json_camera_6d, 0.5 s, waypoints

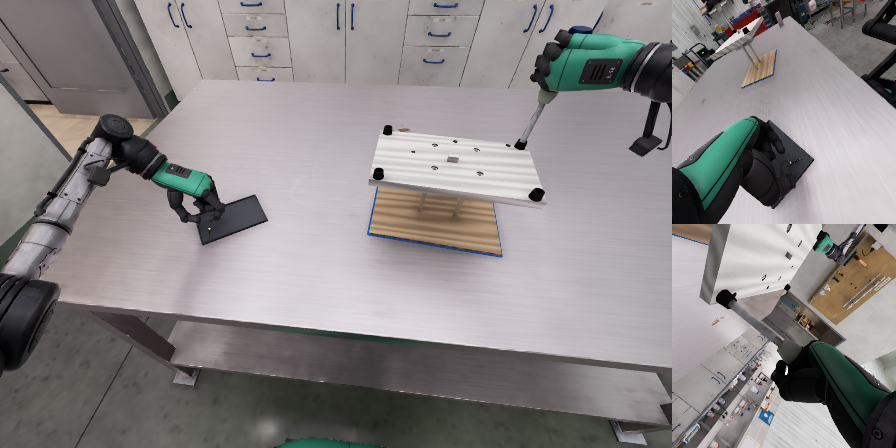R 367 -286 505, 4 -69 73, -99 9 14, 0, tips 35 64 103, 20 39 66, 5 37 66, -9 34 62, -22 33 58. L -281 -3 622, 6 78 62, -99 10 -3, 4, tips 18 -33 107, 18 -60 108, 6 -44 74, -10 -40 66, -22 -40 59. Base. Head 7 39. Camera 491, -2 -66 -75
{"right": {"position": [0.367, -0.286, 0.505], "rotation": [0.166, 0.721, 0.673, -0.985, 0.092, 0.145], "gripper": 0.000, "thumb": [0.035, 0.064, 0.103], "index": [0.020, 0.039, 0.066], "middle": [0.005, 0.037, 0.066], "ring": [-0.009, 0.034, 0.062], "little": [-0.022, 0.033, 0.058]}, "left": {"position": [-0.281, -0.003, 0.622], "rotation": [0.087, 0.616, -0.783, -0.994, 0.101, -0.031], "gripper": 0.004, "thumb": [0.018, -0.033, 0.107], "index": [0.018, -0.060, 0.108], "middle": [0.006, -0.044, 0.074], "ring": [-0.010, -0.040, 0.066], "little": [-0.022, -0.040, 0.059]}, "base": [0.000, 0.000, 0.000], "head": [0.114, 0.681]}

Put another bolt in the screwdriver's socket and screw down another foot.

{"right": {"position": [0.367, -0.282, 0.510], "rotation": [0.169, 0.717, 0.677, -0.985, 0.093, 0.148], "gripper": 0.000, "thumb": [0.034, 0.065, 0.103], "index": [0.021, 0.046, 0.057], "middle": [0.005, 0.045, 0.060], "ring": [-0.011, 0.042, 0.056], "little": [-0.021, 0.041, 0.049]}, "left": {"position": [-0.280, -0.004, 0.623], "rotation": [0.088, 0.616, -0.783, -0.994, 0.101, -0.032], "gripper": 0.003, "thumb": [0.018, -0.034, 0.106], "index": [0.018, -0.060, 0.108], "middle": [0.006, -0.044, 0.074], "ring": [-0.010, -0.040, 0.065], "little": [-0.022, -0.040, 0.060]}, "base": [0.000, 0.000, 0.000], "head": [0.113, 0.681]}
